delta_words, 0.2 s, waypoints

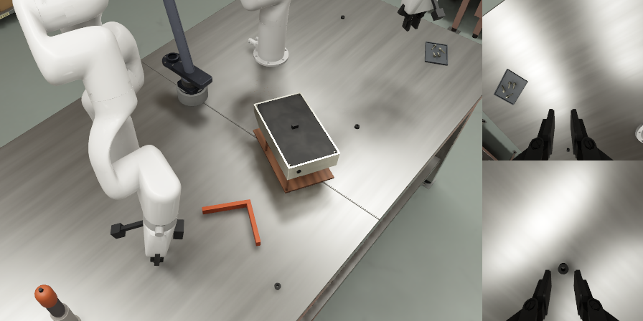R -202 1027 532, -17 98 -1, -6 0 100, 32. L 539 866 1242, 0 100 0, -94 0 -35, 23. Camera 1065, 0 79 62, 100 0 0

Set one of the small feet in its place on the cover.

R down 4 away 1 tipaway 0 L right 0
